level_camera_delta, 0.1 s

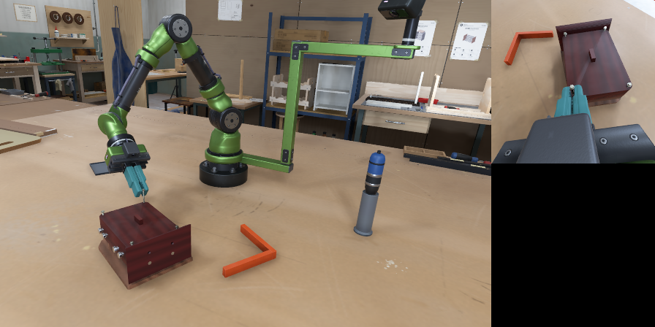R -239 347 718, 50 59 -64, -75 -8 -66, 6. Camera 450, 2 35 94, 100 -5 0

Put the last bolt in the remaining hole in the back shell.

R499502499500500500494
